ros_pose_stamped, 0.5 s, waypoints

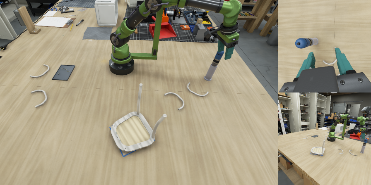R 165 542 245, -7 31 -95, 98 19 -2, 56. Camera 835 110 656, -68 1 -73, -2 100 3
pose: {position: {x: 0.1647, y: 0.5422, z: 0.2453}, orientation: {x: -0.630, y: -0.759, z: -0.098, w: 0.131}}
gripper: {position: 0.0559}

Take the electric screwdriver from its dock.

pose: {position: {x: 0.0827, y: 0.5747, z: 0.2466}, orientation: {x: -0.493, y: -0.849, z: -0.095, w: 0.163}}
